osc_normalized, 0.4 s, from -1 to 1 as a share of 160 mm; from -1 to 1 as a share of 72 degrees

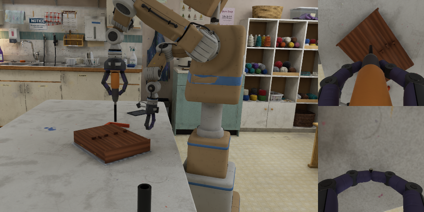R 339 -86 35, 7 -1 -100, -7 -100 0, 0, tips 0 -7 130, 0 6 131. L 402 202 284, 0 0 -100, 92 39 0, 23, tips 0 20 146, 0 -20 146. Base. Camera -137 1294 506, 29 -93 -23, -95 -30 3

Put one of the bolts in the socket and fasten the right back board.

[-0.002, -0.215, 0.397, 0.000, 0.000, 0.000, 1.00, 0.000, 0.000, 0.000, 0.000, -0.008, -0.009, 0.000, 0.000, 0.000, 0.000, 0.000, 0.000, 0.87, 0.000, 0.000, 0.000, 0.000, 0.000, 0.000, 0.000, 0.000, 0.000]
